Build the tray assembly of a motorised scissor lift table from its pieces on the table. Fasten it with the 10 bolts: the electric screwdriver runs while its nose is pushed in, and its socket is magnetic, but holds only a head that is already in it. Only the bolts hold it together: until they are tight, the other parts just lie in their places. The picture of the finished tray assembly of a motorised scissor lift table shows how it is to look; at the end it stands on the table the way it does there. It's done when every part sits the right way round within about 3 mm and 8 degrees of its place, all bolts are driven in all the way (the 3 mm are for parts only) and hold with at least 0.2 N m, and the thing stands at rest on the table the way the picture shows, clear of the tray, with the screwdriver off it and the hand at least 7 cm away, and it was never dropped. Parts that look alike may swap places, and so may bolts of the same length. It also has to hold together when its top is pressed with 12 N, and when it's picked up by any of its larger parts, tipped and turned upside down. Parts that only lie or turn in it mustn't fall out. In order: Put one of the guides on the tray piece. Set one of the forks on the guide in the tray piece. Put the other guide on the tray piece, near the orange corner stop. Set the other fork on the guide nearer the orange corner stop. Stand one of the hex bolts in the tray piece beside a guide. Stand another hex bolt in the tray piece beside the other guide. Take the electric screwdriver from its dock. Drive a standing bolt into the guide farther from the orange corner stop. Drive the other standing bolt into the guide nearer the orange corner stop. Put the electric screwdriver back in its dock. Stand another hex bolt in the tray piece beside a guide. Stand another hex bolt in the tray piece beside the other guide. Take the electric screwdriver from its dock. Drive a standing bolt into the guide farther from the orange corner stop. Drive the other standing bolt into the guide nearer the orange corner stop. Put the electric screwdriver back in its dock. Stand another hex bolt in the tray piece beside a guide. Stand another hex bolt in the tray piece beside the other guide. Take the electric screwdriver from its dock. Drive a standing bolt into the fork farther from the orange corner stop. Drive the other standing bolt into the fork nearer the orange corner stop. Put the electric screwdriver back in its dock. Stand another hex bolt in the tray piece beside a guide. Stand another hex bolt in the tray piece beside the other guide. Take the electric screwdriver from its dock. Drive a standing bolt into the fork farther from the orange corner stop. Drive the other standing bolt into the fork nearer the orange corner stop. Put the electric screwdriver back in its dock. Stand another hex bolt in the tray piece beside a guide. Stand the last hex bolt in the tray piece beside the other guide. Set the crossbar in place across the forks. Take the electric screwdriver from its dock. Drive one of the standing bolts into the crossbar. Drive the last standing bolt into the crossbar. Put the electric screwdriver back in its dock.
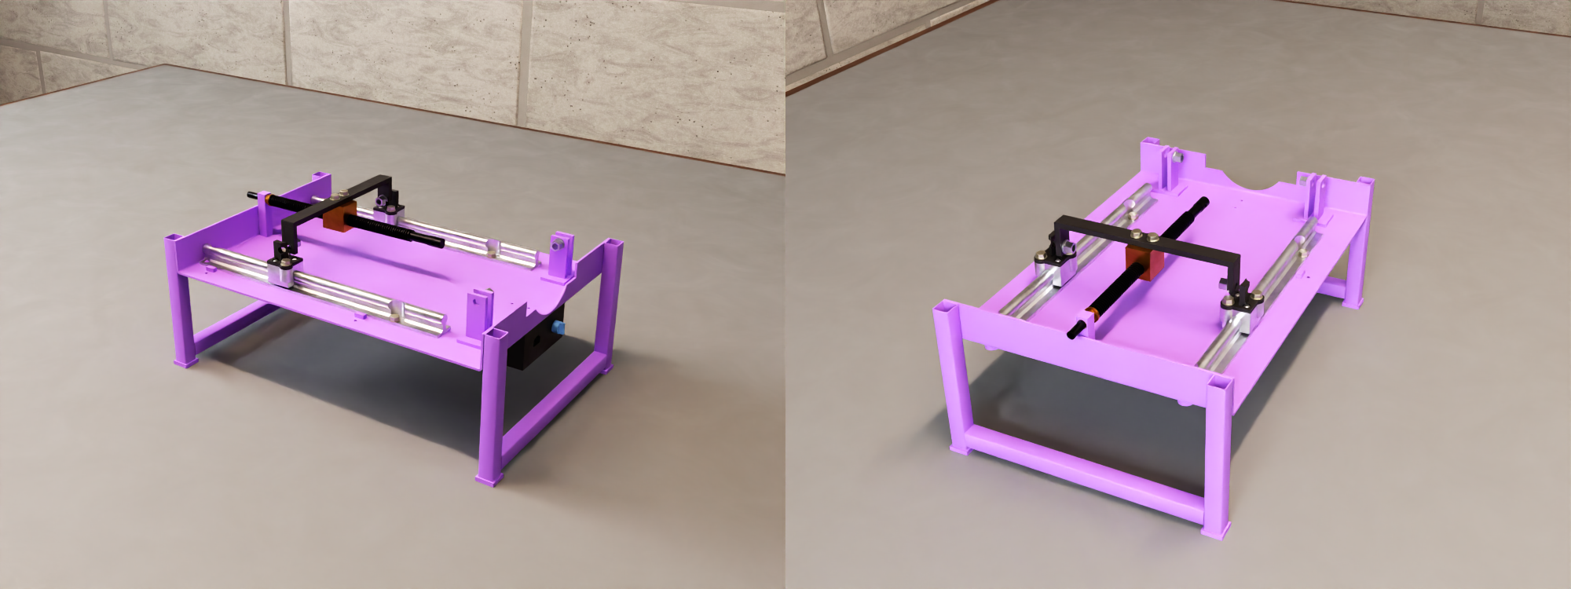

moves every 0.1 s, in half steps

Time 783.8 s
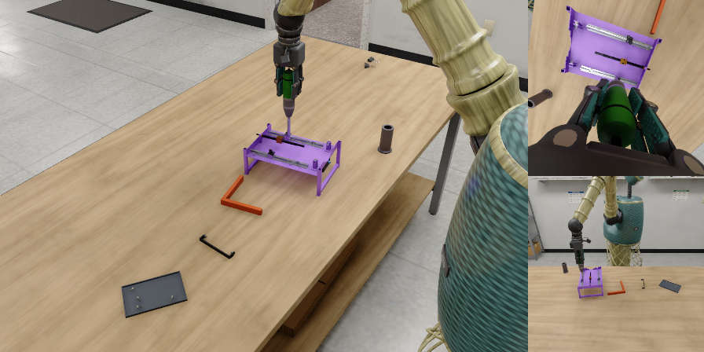C538 R516674581500600501412499547035e550540494

hold
hold
hold
hold
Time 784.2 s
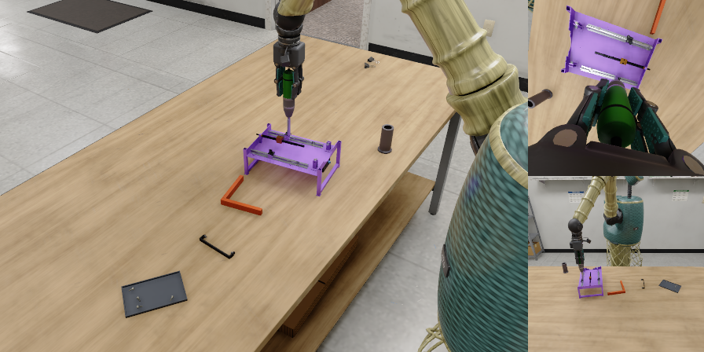C538 R516674581500600501412499547035e550540494

Re763486719
hold
hold
hold
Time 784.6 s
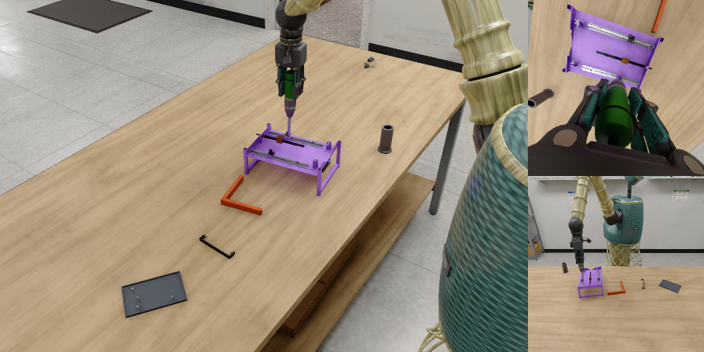C538 R518674580500600503412499547035e579536515

hold
hold
hold
hold
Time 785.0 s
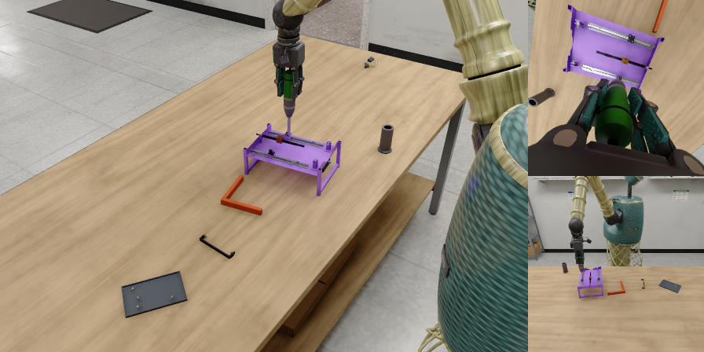C538 R517674580502600503412500547035e582537520

R499508501
hold
hold
hold
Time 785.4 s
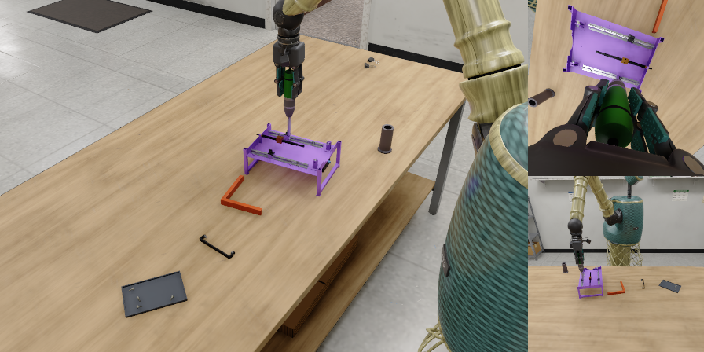C538 R517674581502600502412501547035e583538520

hold
hold
hold
hold
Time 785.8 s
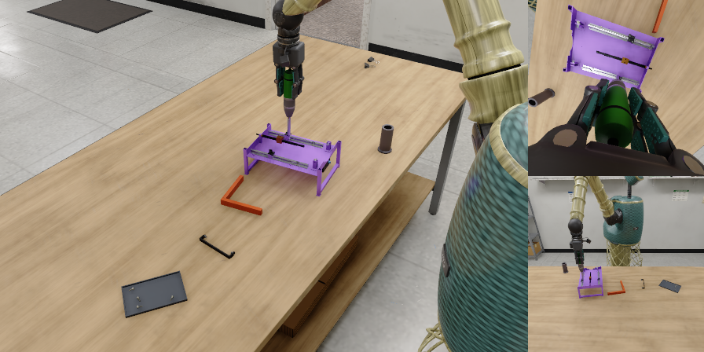C538 R517674581502600502412501547035e583537520

hold
hold
hold
hold
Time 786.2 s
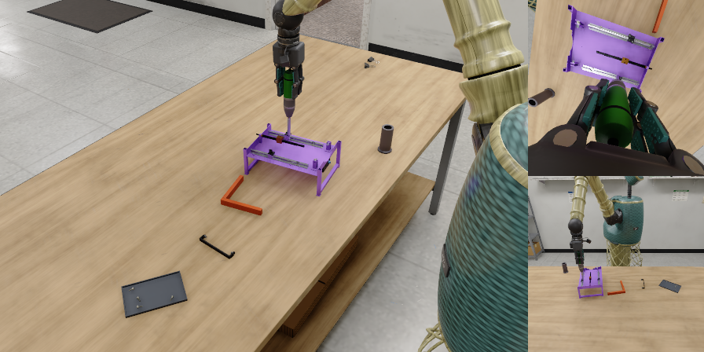C538 R517674581502600502412501547035e583537520

hold
hold
hold
hold
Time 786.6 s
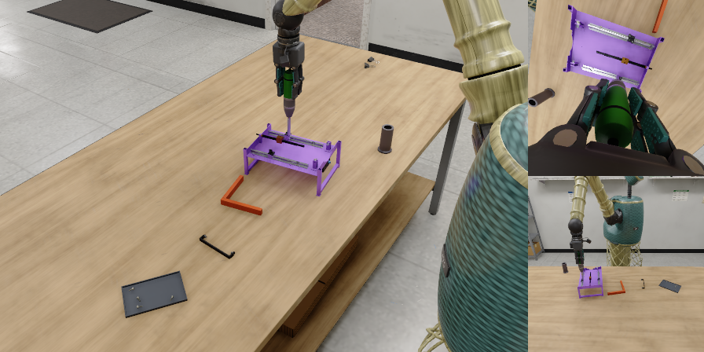C538 R517674581502600502412501547035e583537520

hold
hold
hold
hold
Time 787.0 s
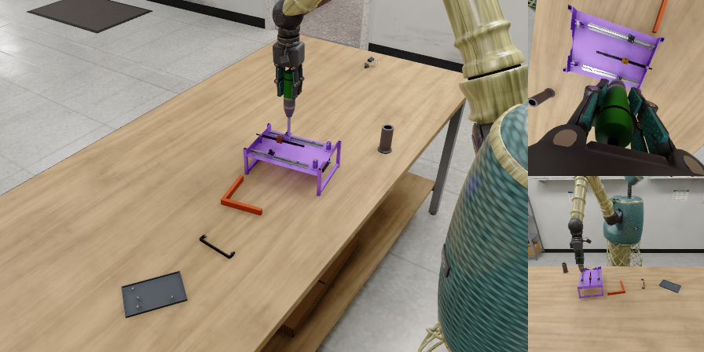C538 R517674581502600502412501547035e583537520

hold
hold
hold
hold
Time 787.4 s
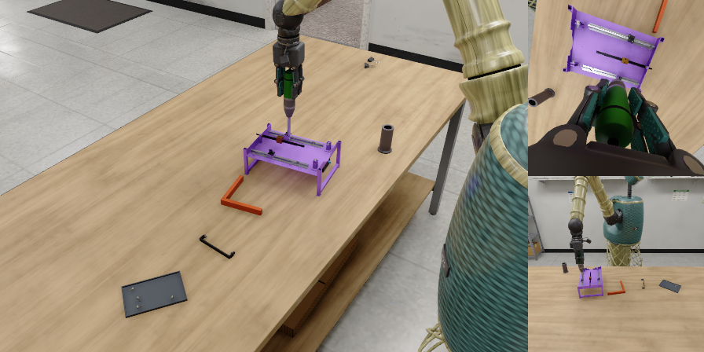C538 R517674581502600502412501547035e583537520

hold
hold
hold
hold
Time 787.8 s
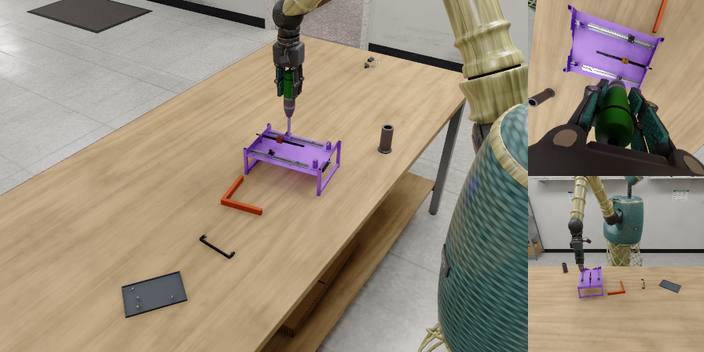C538 R517674581502600502412501547035e583537520

hold
hold
hold
hold
